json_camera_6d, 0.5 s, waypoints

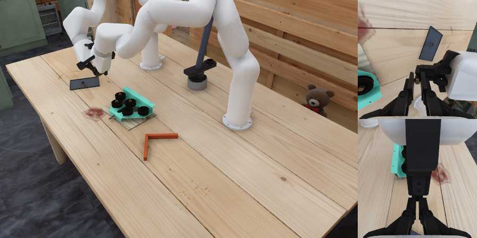R -387 -226 1397, 48 87 -7, -78 39 -49, 5. L -363 -225 1354, -33 40 85, -53 -83 18, 13. Camera 810, 0 -79 -62
{"right": {"position": [-0.387, -0.226, 1.397], "rotation": [0.399, -0.292, -0.869, -0.782, 0.387, -0.488], "gripper": 0.005}, "left": {"position": [-0.363, -0.225, 1.354], "rotation": [-0.782, 0.389, -0.487, -0.526, -0.831, 0.181], "gripper": 0.013}}

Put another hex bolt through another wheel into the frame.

{"right": {"position": [-0.387, -0.226, 1.396], "rotation": [0.399, -0.292, -0.870, -0.782, 0.387, -0.488], "gripper": 0.021}, "left": {"position": [-0.363, -0.225, 1.355], "rotation": [-0.783, 0.388, -0.487, -0.525, -0.831, 0.182], "gripper": 0.000}}
